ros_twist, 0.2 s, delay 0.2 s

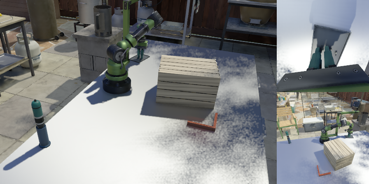R -13 456 20, 0 0 -100, -99 -12 0, 14. Camera 542 -1176 745, -28 81 -51, 94 34 3

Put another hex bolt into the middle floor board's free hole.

twist: {linear: {x: 0.002, y: -0.002, z: 0.001}, angular: {x: 0.00, y: 0.00, z: 0.00}}
gripper: {position: 0.000}
